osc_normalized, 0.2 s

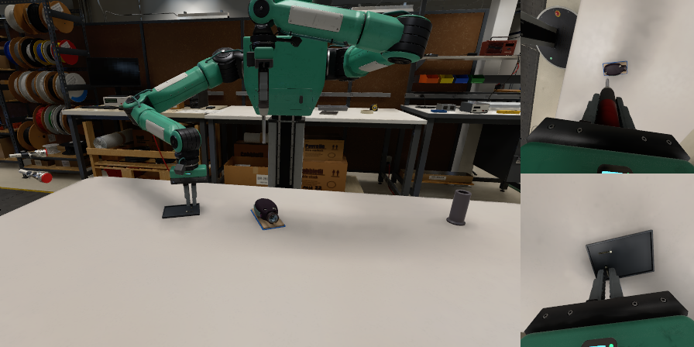R 508 -263 783, 0 0 -100, 34 -94 0, 8. L 493 -26 1123, 0 0 -100, 98 19 0, 30. Base. Camera 1291 103 1170, -93 -16 -33, -17 99 0

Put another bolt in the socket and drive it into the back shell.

[-0.002, 0.000, -0.005, 0.000, 0.000, 0.000, 0.83, 0.000, 0.000, 0.000, 0.000, 0.000, 0.000, 1.00, 0.000, 0.000, 0.000]
